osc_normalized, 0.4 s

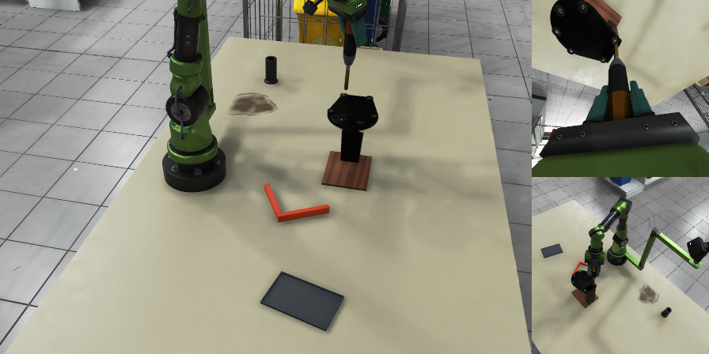R 385 167 359, 26 25 -93, -69 73 0, 35. Camera 465 -1109 898, -19 77 -61, 97 23 -1

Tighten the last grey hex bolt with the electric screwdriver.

[-0.025, -0.028, -0.033, 0.000, 0.000, 0.000, 0.97]
